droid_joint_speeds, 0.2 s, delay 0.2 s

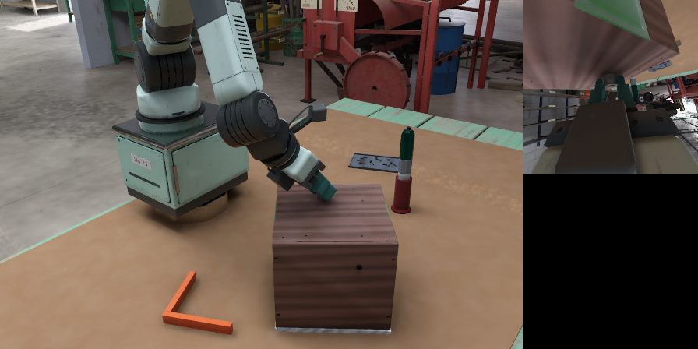R joints 23 37 1 114 57 51 37, 445 -51 213, 17 64 -75, -97 26 0, 25. Camera 890 -694 634, -61 66 -45, 75 66 -4

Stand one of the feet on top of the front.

[0.00, 0.00, 0.00, 0.00, 0.01, 0.00, -0.01, 1.00]
